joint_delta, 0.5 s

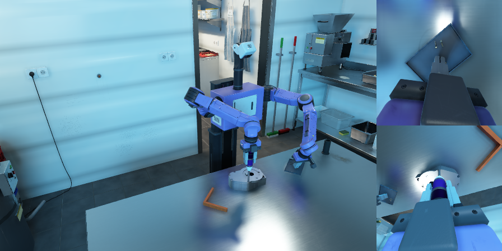R joints 142 43 33 104 -34 -81 75, 498 -263 200, 0 0 -100, -27 -96 0, 35. L joints 94 17 58 71 -31 -102 -122, 488 128 20, -40 13 -91, 32 95 0, 2. Torso joints 699. Base. Camera 1367 -1050 964, -81 41 -43, 47 88 -5

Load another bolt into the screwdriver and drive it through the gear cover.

R496498497498501505496490 L526513498526511505530499 B500500500
